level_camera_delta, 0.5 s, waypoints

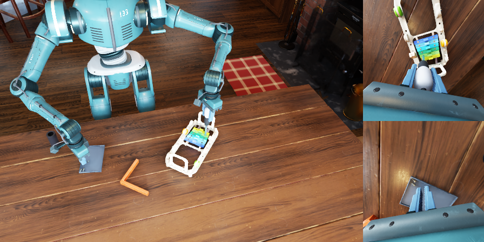R -411 1041 745, 0 100 0, -68 0 73, 8. L 138 907 902, -1 100 -1, -55 0 84, 34. Base. Camera 1074, 2 72 69, 100 -2 0

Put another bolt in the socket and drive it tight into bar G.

R500500500500500500501 L500499500500500500466 B500500500
